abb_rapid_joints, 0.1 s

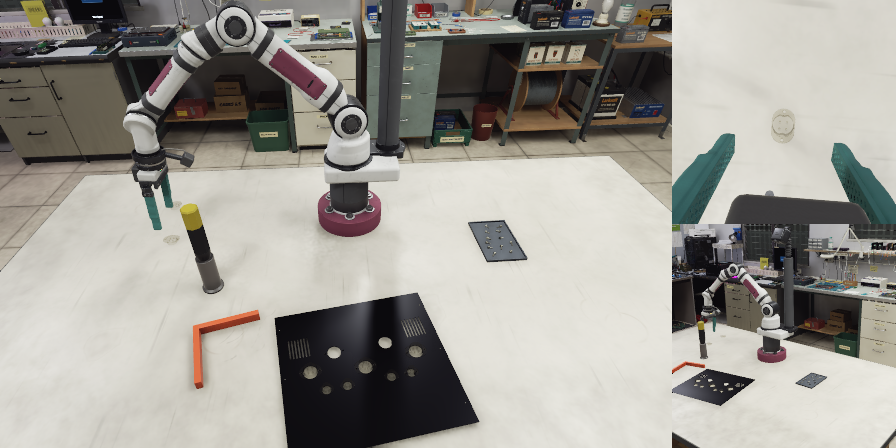R joints 80 40 93 -14 48 -1, 78 -460 92, 0 -11 -99, -100 0 0, 80. Camera 883 -28 675, -78 -1 -62, 2 100 -3
MoveAbsJ [79.9,39.6,93.2,-14.4,47.8,-1.5], vmax, fine, tool0;
g_MoveTo 79.9;

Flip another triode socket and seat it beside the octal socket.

MoveAbsJ [80.0,41.6,94.2,-13.4,43.1,0.3], vmax, fine, tool0;
